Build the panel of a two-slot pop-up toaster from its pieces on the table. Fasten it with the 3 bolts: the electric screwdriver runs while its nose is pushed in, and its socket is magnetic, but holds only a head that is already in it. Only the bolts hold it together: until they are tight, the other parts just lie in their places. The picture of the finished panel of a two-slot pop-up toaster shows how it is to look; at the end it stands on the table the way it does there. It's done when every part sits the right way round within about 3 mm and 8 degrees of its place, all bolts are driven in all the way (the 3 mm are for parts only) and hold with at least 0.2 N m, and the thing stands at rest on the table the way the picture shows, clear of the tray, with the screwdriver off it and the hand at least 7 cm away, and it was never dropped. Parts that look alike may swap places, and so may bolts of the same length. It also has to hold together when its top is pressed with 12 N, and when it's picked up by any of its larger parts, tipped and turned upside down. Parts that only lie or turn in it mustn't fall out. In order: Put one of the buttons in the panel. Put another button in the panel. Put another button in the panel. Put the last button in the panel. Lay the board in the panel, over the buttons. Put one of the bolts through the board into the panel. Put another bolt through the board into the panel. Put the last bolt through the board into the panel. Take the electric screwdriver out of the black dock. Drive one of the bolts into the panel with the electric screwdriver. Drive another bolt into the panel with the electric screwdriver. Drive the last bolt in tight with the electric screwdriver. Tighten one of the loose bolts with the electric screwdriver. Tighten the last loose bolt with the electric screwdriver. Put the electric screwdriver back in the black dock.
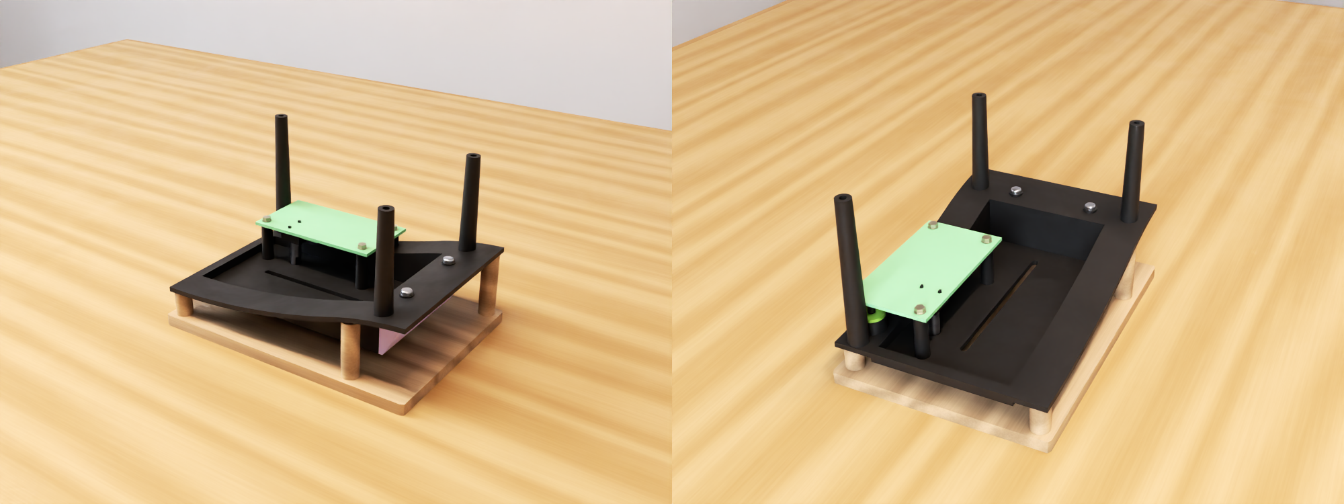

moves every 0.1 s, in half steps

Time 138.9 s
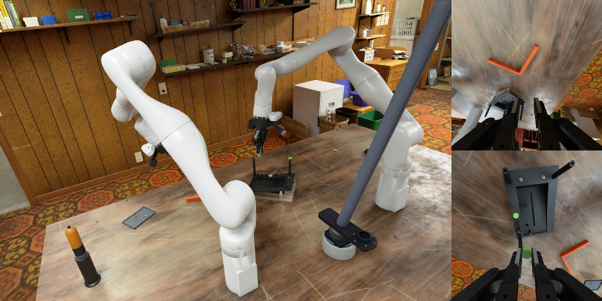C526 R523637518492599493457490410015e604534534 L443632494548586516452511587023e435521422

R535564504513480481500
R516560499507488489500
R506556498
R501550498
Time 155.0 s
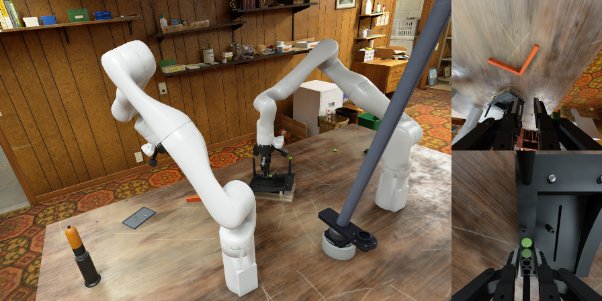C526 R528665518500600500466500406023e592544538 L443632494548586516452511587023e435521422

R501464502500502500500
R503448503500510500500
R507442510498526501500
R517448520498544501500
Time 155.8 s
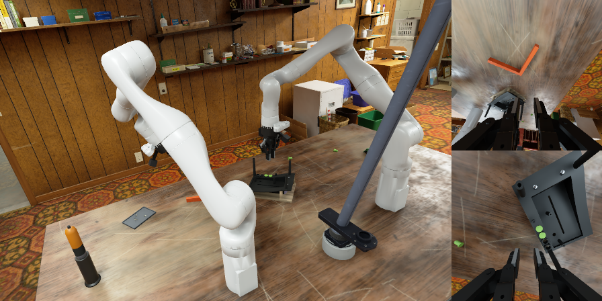C526 R535648527499600500423499436023e605531532 L443632494548586516452511587023e435521422

R540492551498564499500
R543496552499564498500
R542500550500564500500
R540502551500564500500
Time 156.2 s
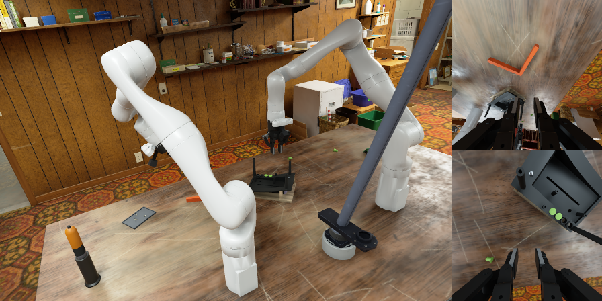C526 R543647537499600499402499478028e611527530 L443632494548586516452511587023e435521422

R541506552498564501500
R541508552498562501500
R541508552500562500500
R539512553500564500500
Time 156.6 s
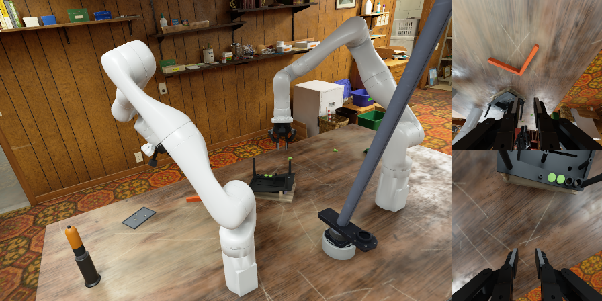C526 R551648548499600499403499525028e616526530 L443632494548586516452511587023e435521422

R540516549500564500500
R540520551500564500500
R537522547500564500500
R537528545500564500500
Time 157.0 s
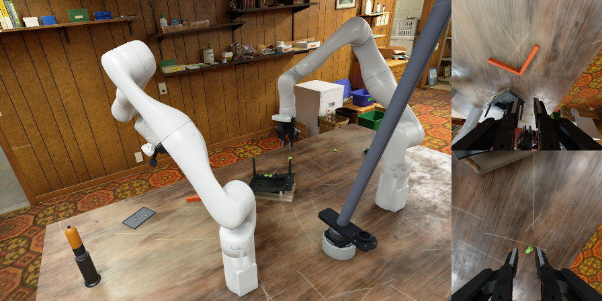C526 R559652559499600499426500567028e617526531 L443632494548586516452511587023e435521422

R534534544500562500500
R531538541500562500500
R524542532500560500500
R517542520500550500500
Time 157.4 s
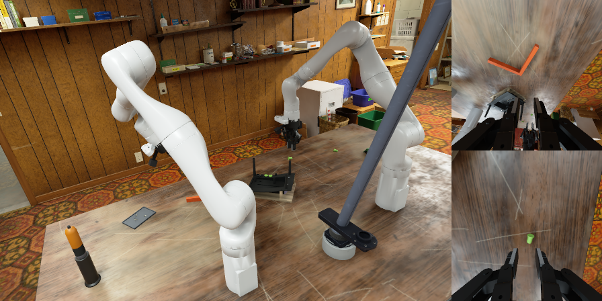C526 R566660568499600499463500593028e616529534 L443632494548586516452511587023e435521422

R510528512502532499500
R504514507502516499500
R502506501
hold
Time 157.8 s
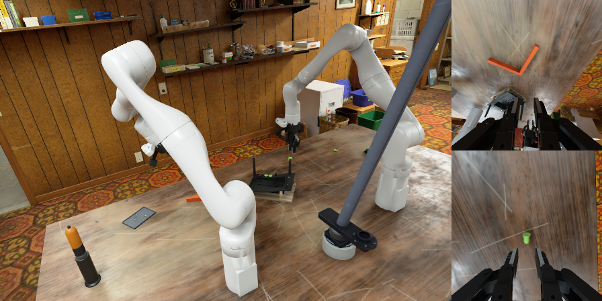C526 R567665569499600500479500598028e614530535 L443632494548586516452511587023e435521422

hold
hold
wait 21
R500502500
R500508500
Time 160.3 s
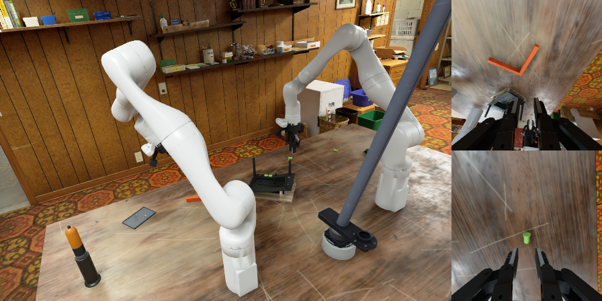C526 R567665569499600500478500598028e614530535 L443632494548586516452511587023e435521422

R500518500
R500532500
R500540500
R499536498
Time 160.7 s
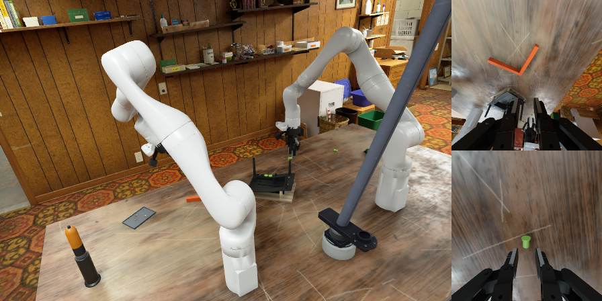C526 R567672569499600500478500598028e611534538 L443632494548586516452511587023e435521422

R499524498
R500512500
R502508499
hold
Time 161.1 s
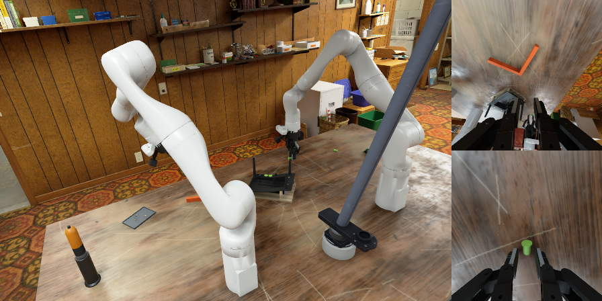C526 R567674569499600500478500598028e611535539 L443632494548586516452511587023e435521422

hold
R500500500
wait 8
R500500500500500500472
hold
hold
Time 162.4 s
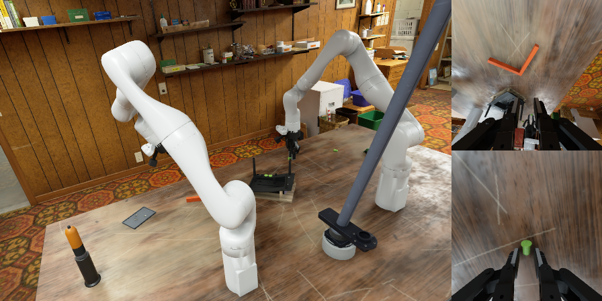C526 R567674569499600500478500598014e611535539 L443632494548586516452511587023e435521422

hold
hold
hold
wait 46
R500496500 L503496503502502501500
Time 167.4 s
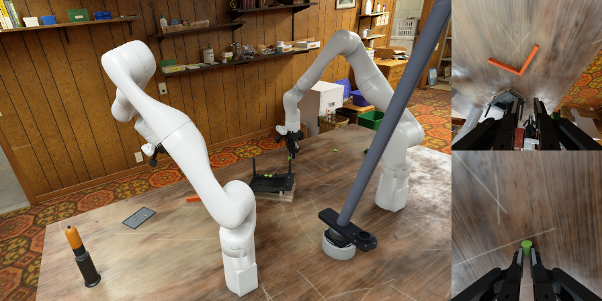C526 R567674569499600500478500598010e611535539 L443632494548586516452510587023e435521422

R500492500 L507490504502504501500
R498476501495498504500 L523476514507514504500
R497460497487496506500 L541460525512524507500
R493448492477492513500 L557454537516530510500
